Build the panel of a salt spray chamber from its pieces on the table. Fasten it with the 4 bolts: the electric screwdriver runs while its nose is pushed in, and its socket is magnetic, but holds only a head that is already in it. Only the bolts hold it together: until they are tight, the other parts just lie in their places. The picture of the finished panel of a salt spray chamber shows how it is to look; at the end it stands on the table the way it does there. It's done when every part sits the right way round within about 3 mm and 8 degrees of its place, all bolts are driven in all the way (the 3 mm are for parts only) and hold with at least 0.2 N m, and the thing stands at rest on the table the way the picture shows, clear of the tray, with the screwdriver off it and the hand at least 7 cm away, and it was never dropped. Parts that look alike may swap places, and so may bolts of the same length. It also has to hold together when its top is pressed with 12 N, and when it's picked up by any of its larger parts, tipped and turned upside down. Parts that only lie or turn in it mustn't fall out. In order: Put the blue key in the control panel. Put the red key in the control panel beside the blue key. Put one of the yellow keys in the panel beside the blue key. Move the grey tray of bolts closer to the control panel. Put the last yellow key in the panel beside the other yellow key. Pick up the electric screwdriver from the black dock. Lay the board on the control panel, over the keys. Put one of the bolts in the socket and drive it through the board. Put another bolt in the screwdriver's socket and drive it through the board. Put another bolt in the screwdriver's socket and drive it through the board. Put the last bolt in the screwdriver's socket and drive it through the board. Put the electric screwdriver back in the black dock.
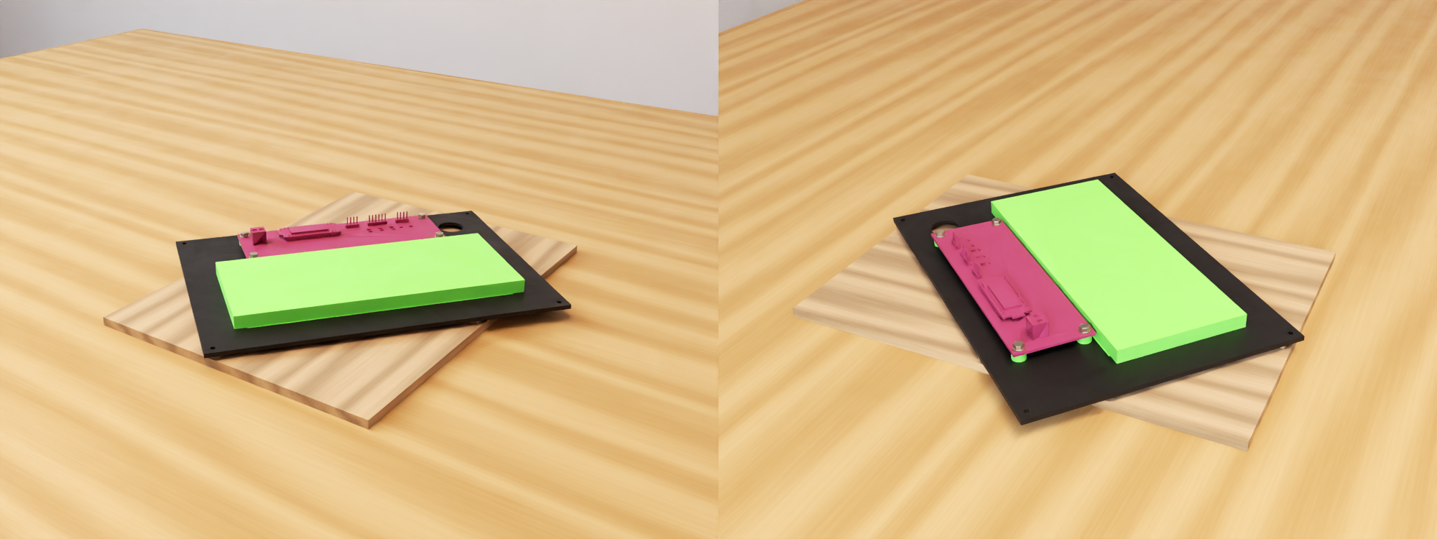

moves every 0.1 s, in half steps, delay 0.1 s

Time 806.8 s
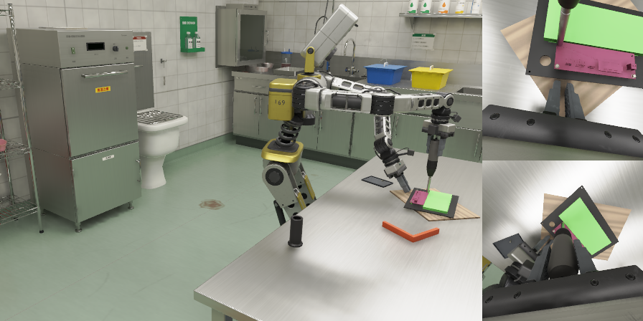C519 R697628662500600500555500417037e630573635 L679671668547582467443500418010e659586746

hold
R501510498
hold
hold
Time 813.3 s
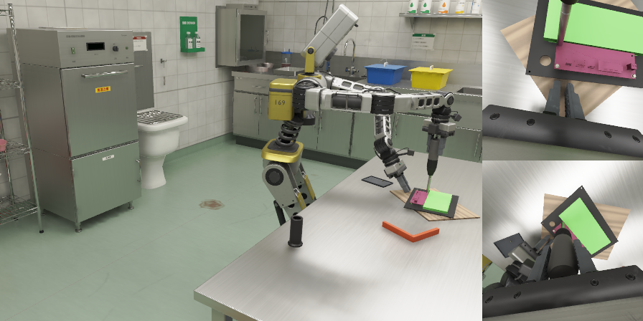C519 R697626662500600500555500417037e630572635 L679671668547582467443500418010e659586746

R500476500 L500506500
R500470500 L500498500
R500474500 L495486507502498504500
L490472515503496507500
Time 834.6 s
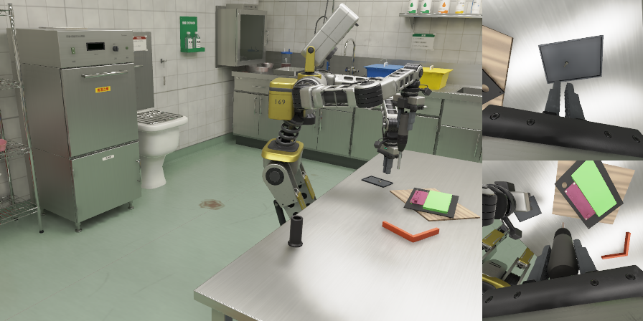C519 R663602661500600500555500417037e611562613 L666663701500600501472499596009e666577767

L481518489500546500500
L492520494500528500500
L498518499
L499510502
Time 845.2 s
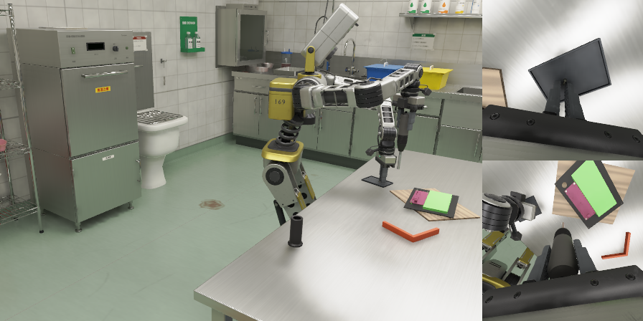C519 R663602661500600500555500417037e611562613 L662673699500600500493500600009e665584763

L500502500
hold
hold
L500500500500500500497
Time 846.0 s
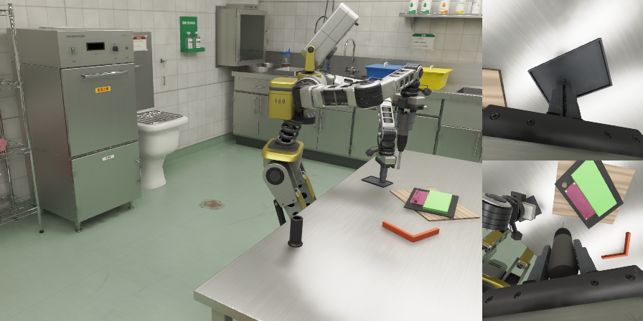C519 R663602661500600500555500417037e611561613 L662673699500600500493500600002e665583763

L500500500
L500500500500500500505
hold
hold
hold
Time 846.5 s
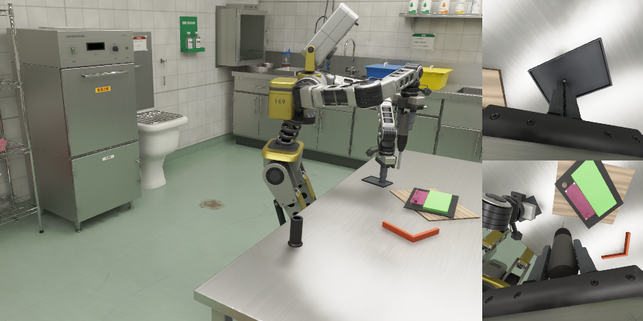C519 R663602661500600500555500417037e611561613 L662673699500600500493500600002e665583763

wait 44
L500500500500500500490
L500494500
L500488500
L501476498497496505500
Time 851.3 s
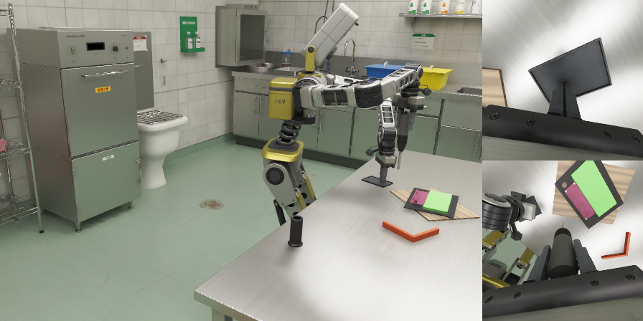C519 R663602661500600500555500417037e611561613 L662672699500600500493500600002e665583763

L503466495491490513500
L505472489483480525500
L508484484477470537500
R504500508 L511492483472466544500
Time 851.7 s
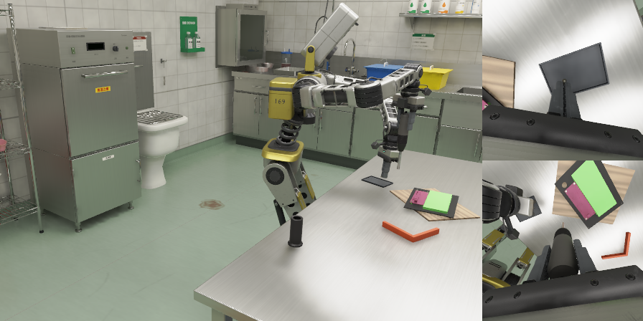C519 R663602661500600500555500417037e611561613 L663666697487599490481507598002e666582768

R509506518 L514490480470466545500
R517514536 L515488479468466544500
R524520550 L515486479468466544500
R529524561 L516486480471466543500
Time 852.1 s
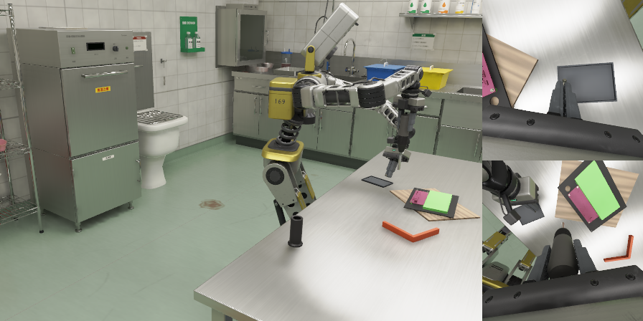C519 R666604667500600500555500417037e614562616 L666664693462584462453517586002e664592777

R530524562 L518486481471466543500
R523518547 L518484481470466545500
R515510532 L518484481470466545500
R506504516 L520484482471466543500
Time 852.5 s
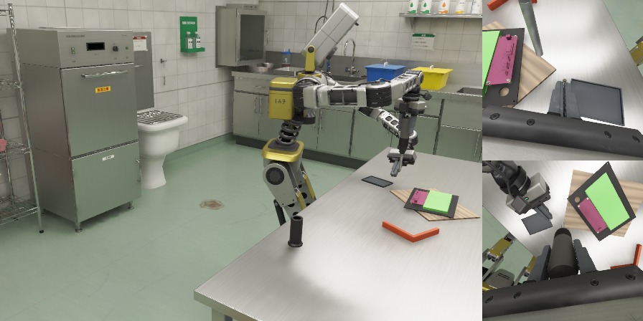C519 R672609678500600500555500417037e623564625 L670660689451557434427515567002e660604782

L522484481471466543500
L517486478475470536500
L509488472481476528500
L501492474489486517500
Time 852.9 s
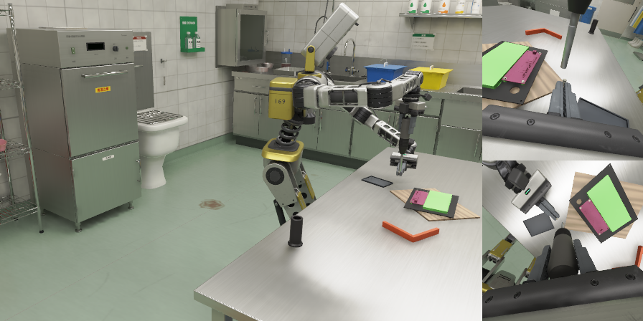C519 R672610680500600500555500417037e624564626 L674657684457528415411502546002e654615783

L495496482
L495498489
hold
hold
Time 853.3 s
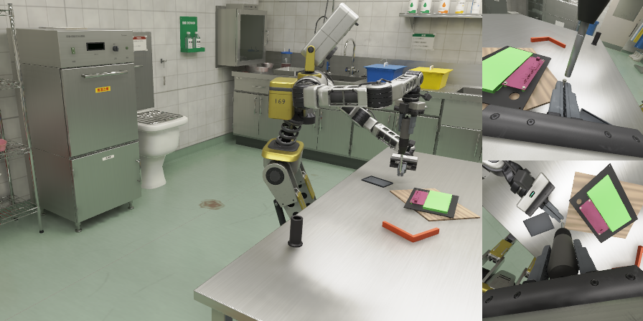C519 R672610679500600500555500417037e624564626 L674656681459523412409499542002e652617781

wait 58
L498500499
L495500497
L493500493
L492500490
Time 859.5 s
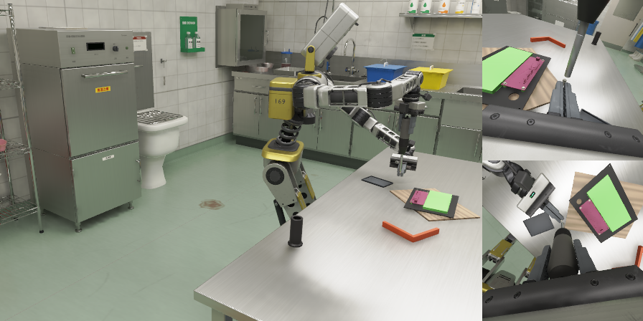C519 R672610679500600500555500417037e624564626 L673657680459524412409499542002e652617781

L493498493
L497494498
L500492500
L502492501
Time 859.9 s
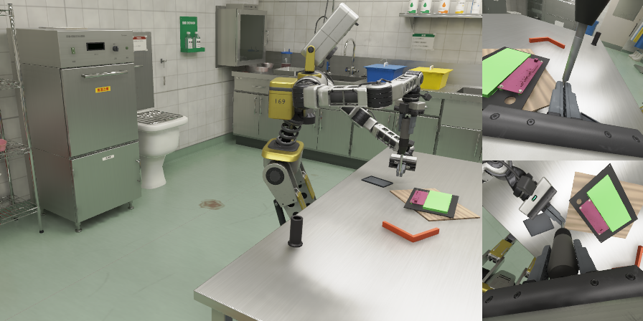C519 R672610679500600500555500417037e624564626 L672656679459524412409499542002e652617781

R500498500500482500500
R499500502500448500500
R497500501500424500500 L500496500
R497498501500416500500
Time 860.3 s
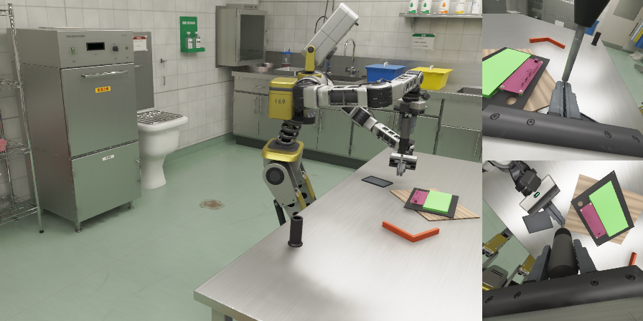C519 R672610680500600500569500428037e624564626 L672655679459524412409499542002e653617781

R498498499499416502500e500498500 L500496500497500501500
R498500499499418502500 L500496500
R497500501499418502500
R497502501499416502500
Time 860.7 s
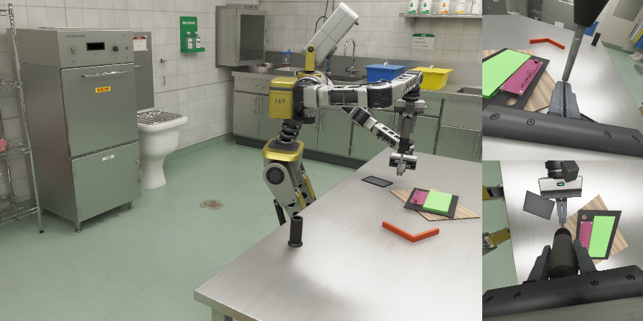C519 R672609680500600500598500482037e624564626 L672655679459523412409500542002e652617781

R497500501499420502500 L500496500
R498500499499428502500
R498500499500454500500 L503496499
R500500500500494500500
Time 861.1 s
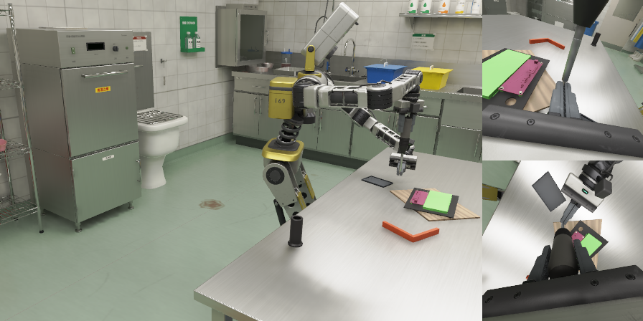C519 R672609679500600500590500544037e624566626 L672655679459523412409500542001e652617780

R499500502499512502500 L500496500
R499500502499510502500
hold
hold
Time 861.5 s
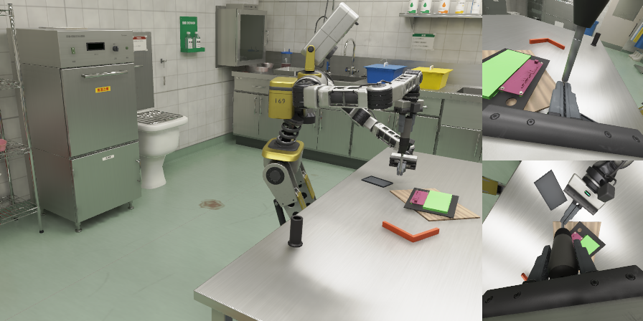C519 R672609680500600499592500540037e624565626 L672655679459523412409500542001e653617780

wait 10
L500498500
L499500502
R498500499502518501500 L497500501
R500500500500552500500
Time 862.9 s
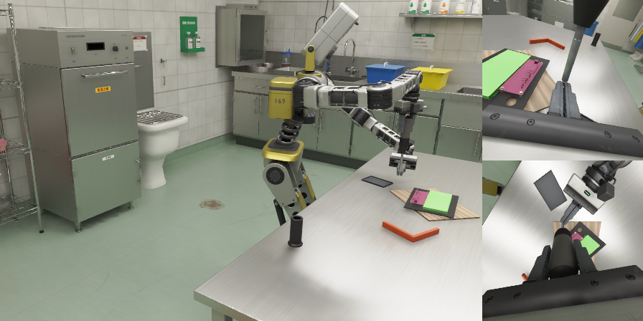C519 R672609679500600500592500538037e624565626 L672655679459523412409500542002e652617780

R499500502500576500500
R501500503500582500500
R502500501500582500500
R502498501500584500500e499490502
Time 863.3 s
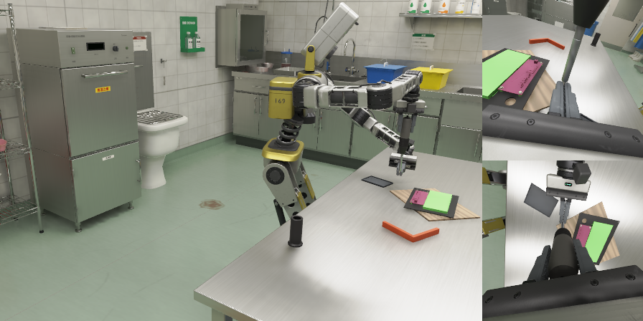C519 R672610680500600500599500485037e624565626 L672655679459523412409500542001e652617781

R500498500500584500500
R500498500500584500500
R500498500503580499500 L500498500
R500496500503572499500
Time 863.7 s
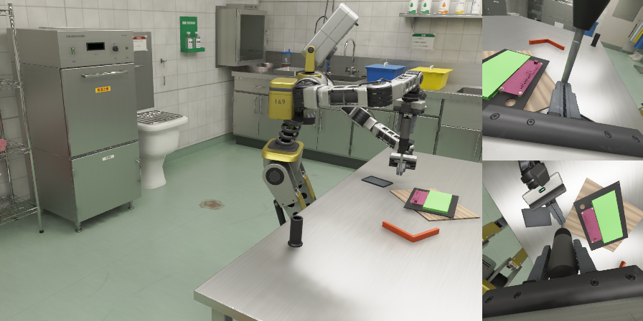C519 R672610680500600500571500429037e624564627 L672655679459523412409500542002e653617781

R502496501500546500500
R501496503500506500500
R500498500502486501500 L499500502
hold
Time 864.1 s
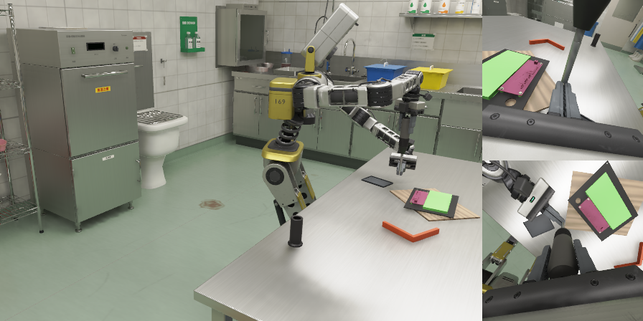C519 R672610680500600500554500416037e624564626 L672655679459523412409500542002e653617781

hold
hold
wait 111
L500500500500500500514
L500500500500500500508
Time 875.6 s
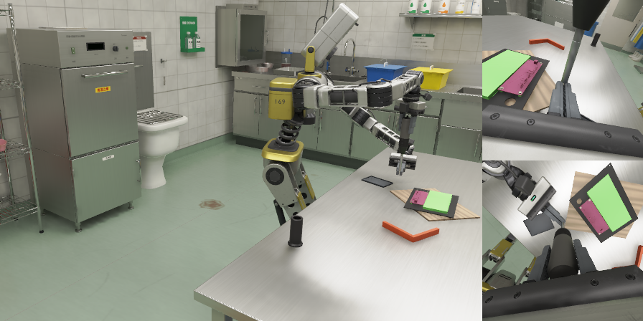C519 R672610679500600500555500417037e624564626 L672655679459523412409500542002e653617781

hold
hold
L500502500
hold
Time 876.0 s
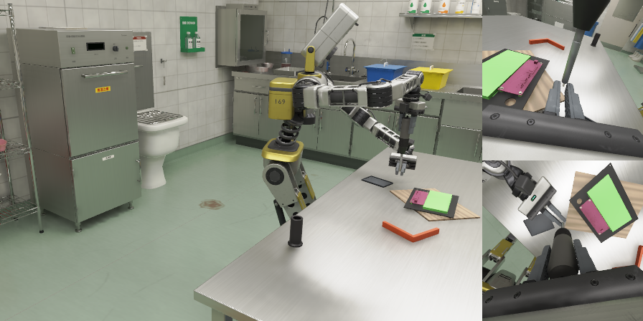C519 R672610679499600500555501417037e624564626 L672655679459523412409500542009e653617781

L499504502
L502500508
L509498511503498499500
L522500507506492499500
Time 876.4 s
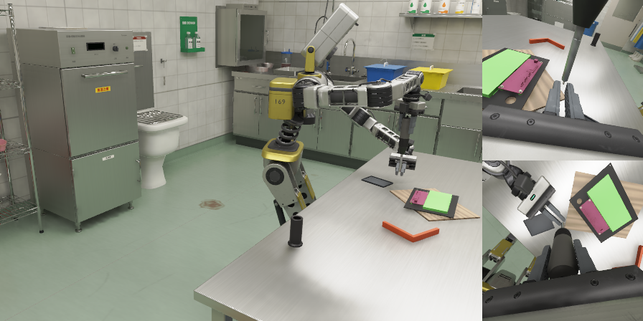C519 R672610679499600500555501417037e624564626 L672655680459523412409499542009e652618782

R498496499 L534504489512484496500
R490496493 L544512450522474496500
R480496484 L549516414529466496500e523464438
R466494467 L549520400532462495500
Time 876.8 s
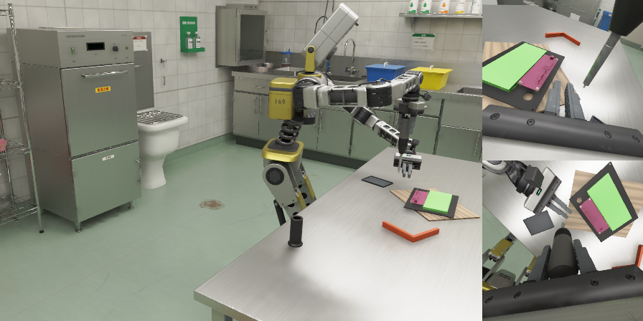C519 R670610678500600500555500417037e622564624 L682658671476538411403496525009e656613776

R461494454 L550520398532462493500
R465498438 L550522401532462493500
R477502427 L546520415529464493500
R499508420 L531520444518474495500
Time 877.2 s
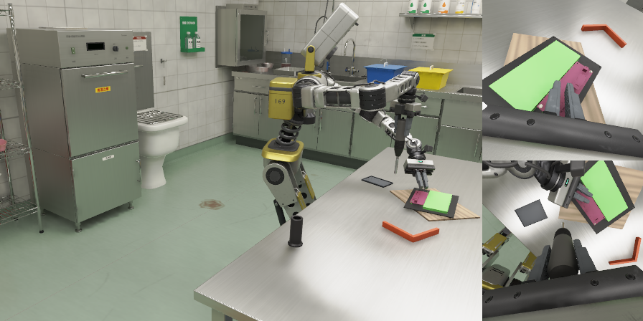C519 R664610667500600500555501417037e616564617 L691662652498556417400497501009e657605758

R520510421 L517522471509486497500
R532512425 L507526490
R538514427 L502520497
R541514429 L501514498
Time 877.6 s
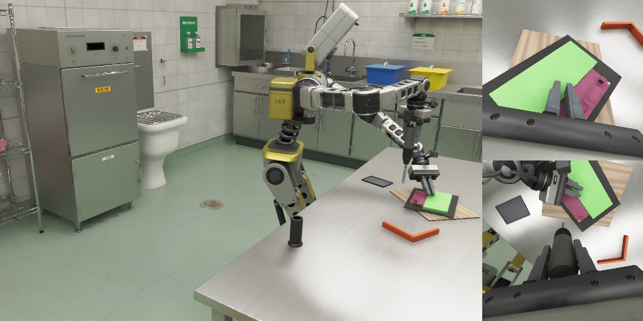C519 R668613650499600501555501417037e609567611 L694666647506561421400499491009e652604744

R541516429 L498512499
R540520430
R534522439
R521524461
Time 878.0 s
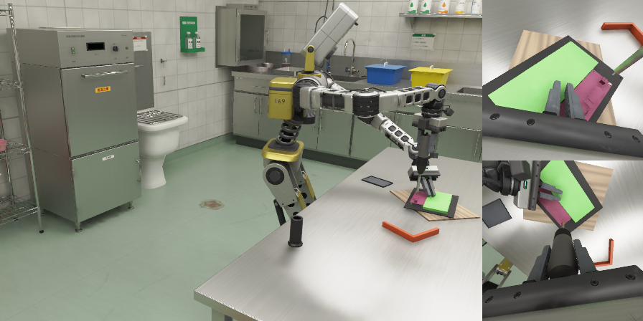C519 R678618633499600501555501417037e610569611 L694666646507560421400500491009e650605742

R510522485
R505516496
R504510501
R502504501
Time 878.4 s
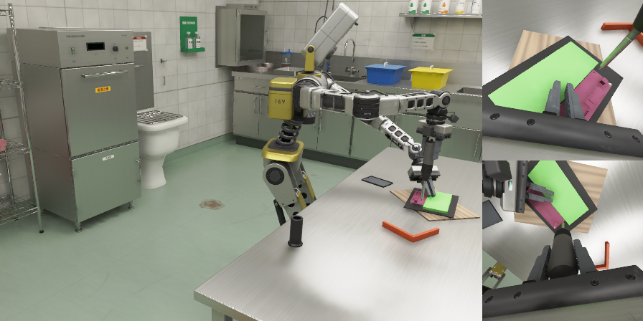C519 R679622631500600500555501417037e610571611 L694666646507560421400500491009e650605742

hold
hold
hold
hold
hold
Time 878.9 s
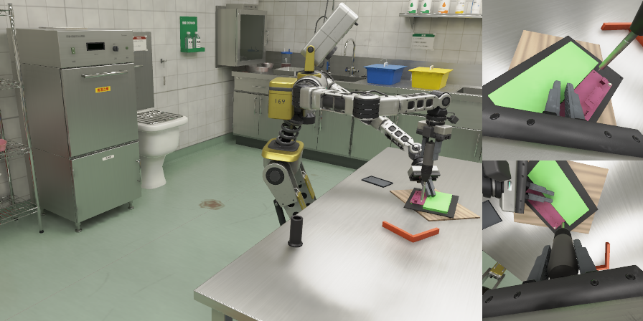C519 R679622632500600500555501417037e610571611 L694666646507560421400500491009e650605742

hold
hold
hold
hold
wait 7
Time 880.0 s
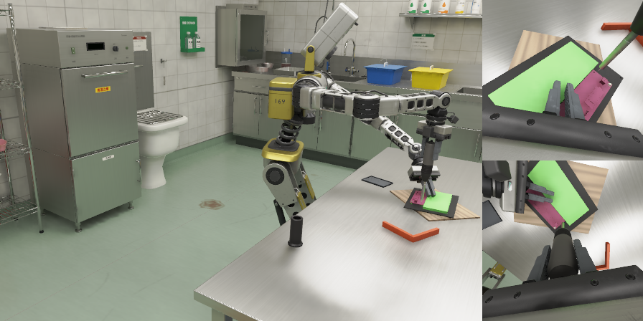C519 R679622632500600500555500417037e610571611 L694666646507560421400500491009e650605742

hold
hold
hold
hold
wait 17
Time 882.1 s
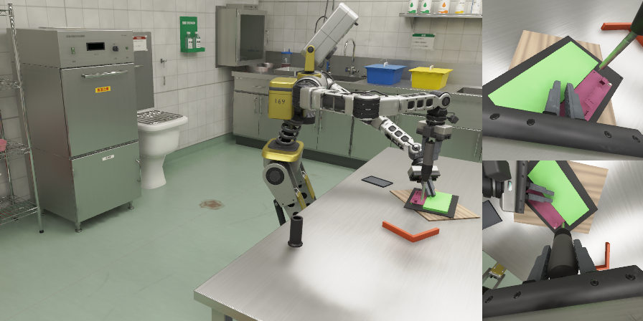C519 R679622632500600500555501417037e610571611 L694666646507560421400500491009e650605742

hold
hold
hold
hold
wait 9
